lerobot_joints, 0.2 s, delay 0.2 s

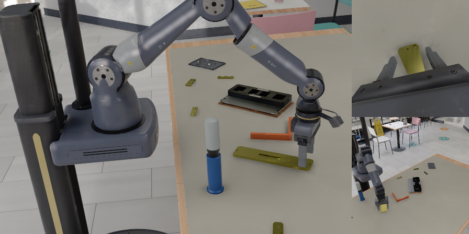R joints 14 64 65 0 51 17, 600 -133 37, -1 0 -100, -52 -86 0, 72. Torso joints 513. Base. Camera 227 -1271 763, 1 90 -44, 100 -5 -8
{"j1.pos": 13.9, "j2.pos": 63.9, "j3.pos": 65.0, "j4.pos": 0.2, "j5.pos": 51.4, "j6.pos": 17.1, "grip.pos": 65, "t1.pos": 513.1, "forward.pos": 0.0, "left.pos": 0.0, "turn_left.pos": 0.0}

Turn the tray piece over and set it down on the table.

{"j1.pos": 13.6, "j2.pos": 65.7, "j3.pos": 64.9, "j4.pos": 0.2, "j5.pos": 49.7, "j6.pos": 17.5, "grip.pos": 65, "t1.pos": 513.1, "forward.pos": 0.0, "left.pos": -0.2, "turn_left.pos": 0.0}
